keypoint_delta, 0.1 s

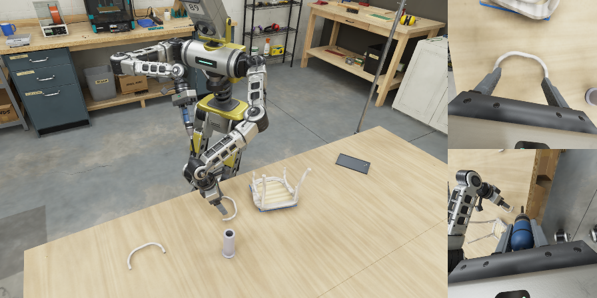R -139 646 1054, 18 82 -54, -70 50 52, 35. L 8 869 799, 42 90 7, 17 0 -99, 84. Base. Camera 907, 1 60 80, 100 -2 0

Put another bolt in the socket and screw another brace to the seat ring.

R500499500493505506507495495 L500517500500500500500500500 B500500500
